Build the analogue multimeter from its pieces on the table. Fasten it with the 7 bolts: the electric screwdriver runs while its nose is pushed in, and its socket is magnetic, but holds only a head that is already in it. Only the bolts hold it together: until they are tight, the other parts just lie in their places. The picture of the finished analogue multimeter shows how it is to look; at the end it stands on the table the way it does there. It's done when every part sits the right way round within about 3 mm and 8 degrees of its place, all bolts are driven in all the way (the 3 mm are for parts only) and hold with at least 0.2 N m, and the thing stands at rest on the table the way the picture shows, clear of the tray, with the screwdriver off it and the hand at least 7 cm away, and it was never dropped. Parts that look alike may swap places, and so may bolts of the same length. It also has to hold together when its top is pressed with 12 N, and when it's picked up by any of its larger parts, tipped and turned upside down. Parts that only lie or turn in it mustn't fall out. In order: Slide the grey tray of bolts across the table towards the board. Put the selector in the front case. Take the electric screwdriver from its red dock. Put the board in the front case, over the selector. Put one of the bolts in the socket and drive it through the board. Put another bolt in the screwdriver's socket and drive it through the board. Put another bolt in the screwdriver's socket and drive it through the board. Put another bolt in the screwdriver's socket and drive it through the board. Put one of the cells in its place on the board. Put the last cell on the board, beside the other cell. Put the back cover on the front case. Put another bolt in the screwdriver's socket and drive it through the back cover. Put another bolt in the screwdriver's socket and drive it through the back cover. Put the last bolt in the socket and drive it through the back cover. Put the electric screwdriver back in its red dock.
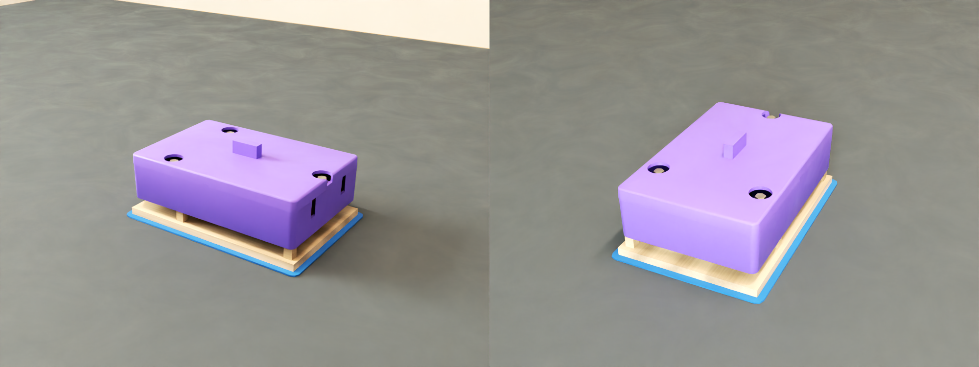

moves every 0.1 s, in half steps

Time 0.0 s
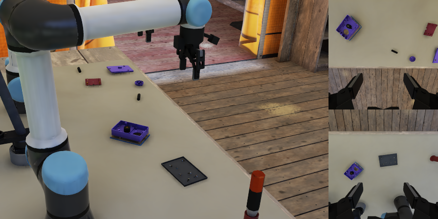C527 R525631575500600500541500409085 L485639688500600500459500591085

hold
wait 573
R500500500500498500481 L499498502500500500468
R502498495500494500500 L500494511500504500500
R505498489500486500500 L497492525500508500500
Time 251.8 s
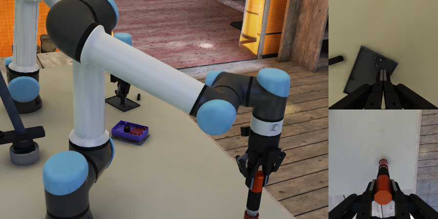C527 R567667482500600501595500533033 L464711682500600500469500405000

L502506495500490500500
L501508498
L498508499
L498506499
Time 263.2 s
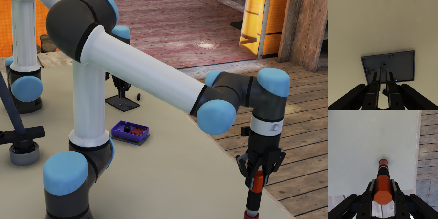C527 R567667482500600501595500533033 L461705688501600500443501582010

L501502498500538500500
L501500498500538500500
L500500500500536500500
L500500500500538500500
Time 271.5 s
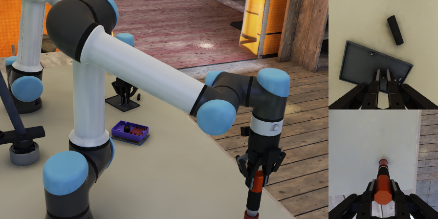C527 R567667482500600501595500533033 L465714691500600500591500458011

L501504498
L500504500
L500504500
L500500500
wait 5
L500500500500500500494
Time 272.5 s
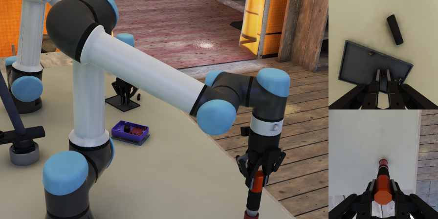C527 R567667482500600501595500533033 L465714691500600500591500458011

hold
hold
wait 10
L500498500
L501496503
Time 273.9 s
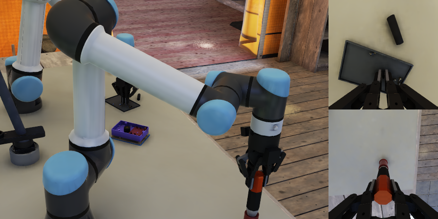C527 R567667482500600501595500533033 L465714691500600500591500458006

L503496508
L503500512
L505502513
L508500512
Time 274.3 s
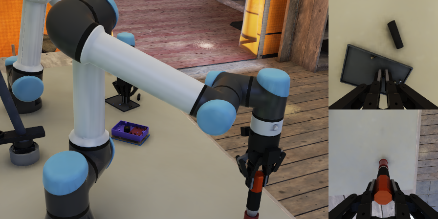C527 R567667482500600501595500533033 L466713693500600500591500459006

L506500511
L504500511
hold
L499500502500500500503
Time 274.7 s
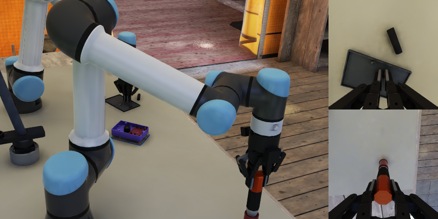C527 R567667482500600501595500533033 L467713695500600500591500458006

hold
L500498500
L501492498
L500486496
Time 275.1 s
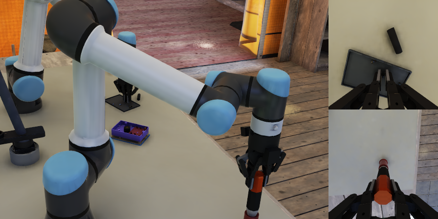C527 R567667482500600501595500533033 L467713695500600500591500458009

L493484486497500501500
L489486480495500502500
L491492481495502502500
L494496489
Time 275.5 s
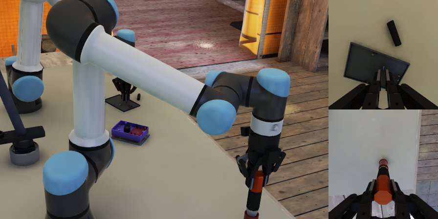C527 R567667482500600501595500533033 L465710691499600497591500458009

hold
hold
L501500498
hold
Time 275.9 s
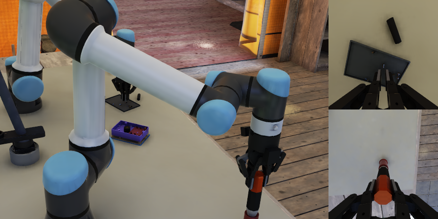C527 R567667482500600501595500533033 L465710691499600497591500458009

hold
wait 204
L499504502500498500500
L500508500
L500512500
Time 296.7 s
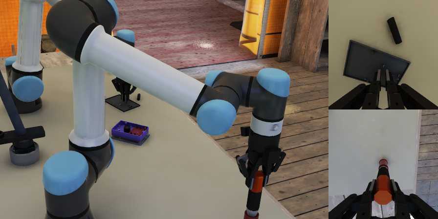C527 R567667482500600501595500533033 L465710691499600497591500458009

L498512499
L498510499
L500508500
L502508501
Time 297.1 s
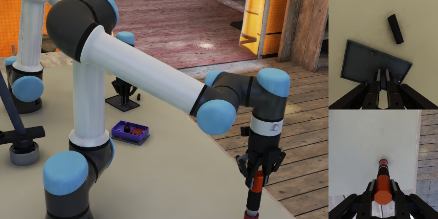C527 R567667482500600501595500533033 L464713691499600497591500458009

L500506500
L500504500
hold
L500504500
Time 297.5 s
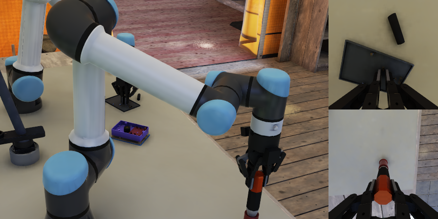C527 R567667482500600501595500533033 L464714691499600497591500458009

L500500500
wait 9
L500500500500500500491
hold
hold
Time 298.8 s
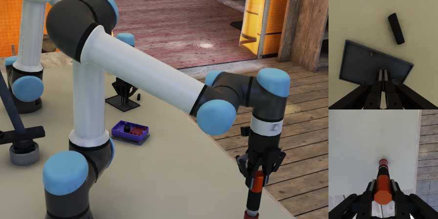C527 R567667482500600501595500533033 L464714691499600497591500458002

hold
hold
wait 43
R500498500
R500482500 L502490501
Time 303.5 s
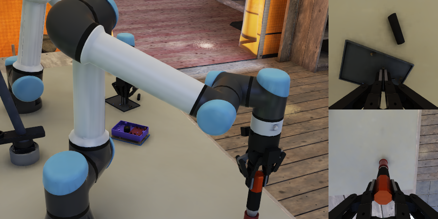C527 R567667482500600501595500533033 L464714691499600497591500458002

R497458501 L502478501
R499426502 L502476501496488500500
R499408502 L501484498490474502500
R500400500 L499490497488468503500
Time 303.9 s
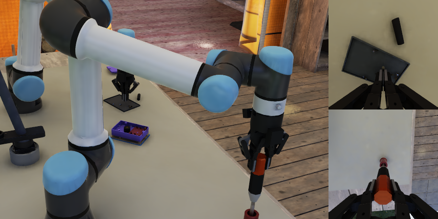C527 R567651482500600500595500533033 L465709691499600492595499470002

R501400503 L499490497488466501500
R489416524500506500500 L501490498488464503500
R473436551500512500500 L501488498487464505500
R460462574500514500500 L502488496487464505500
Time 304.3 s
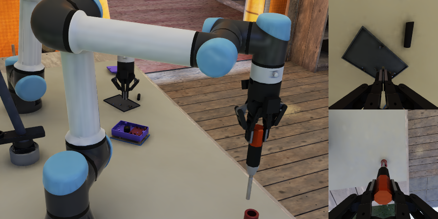C527 R563635490501600500596499527033 L465707690500599483600500497002

R453482584500514500500 L500488496487464505500
R450496587500514500500 L500490496487466505500
R450502587502516501500 L501488494486466507500
R448504591502516501500 L501488494487464509500
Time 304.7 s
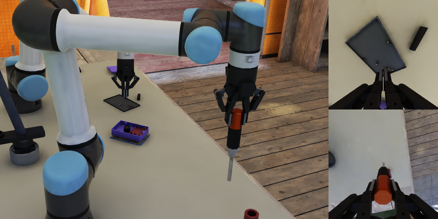C527 R552635509500600500599500515033 L465704689501596473597506524002

R451500590502514501500 L502488495487466509500
R449498589500514500500 L501490492487466509500
R447502588502516501500 L500492491487466509500
R446500590502516501500 L501492492486466511500
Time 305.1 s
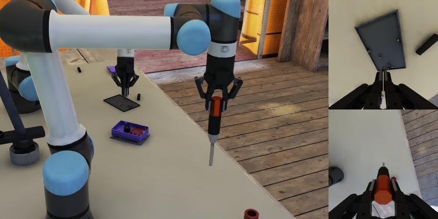C527 R541635529500600500600500504033 L465702687502594465587516547002

R448498591502516501500 L501492492485468513500
R450500592500514500500 L500492489485468513500
R449502593502514501500 L503494488485466513500
R450504592502516501500 L503496488487468514500
